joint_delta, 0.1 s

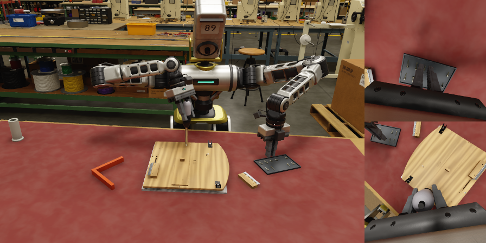R joints 107 49 -78 133 -82 81 -138, 345 -89 158, 30 30 -91, 71 -70 0, 33. L joints 120 48 -125 108 -74 73 72, 426 228 36, 0 0 -100, -36 93 0, 10. Torso joints 232. Base. Camera 1408 -137 628, -91 2 -42, 2 100 0

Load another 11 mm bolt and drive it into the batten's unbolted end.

R494502497503493496501491 B500500500
